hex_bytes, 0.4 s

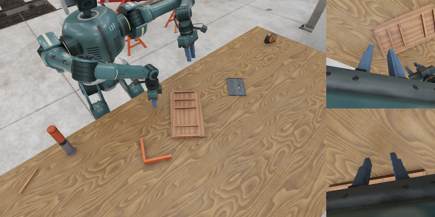R -100 794 716, 0 100 0, 1 0 100, 40. L 100 605 839, 18 96 -22, -58 -8 -81, 30. Base. Camera 851, -5 76 64, 100 7 0

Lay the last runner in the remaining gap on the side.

800800800800800800A22800800800800800800BB06FE598803
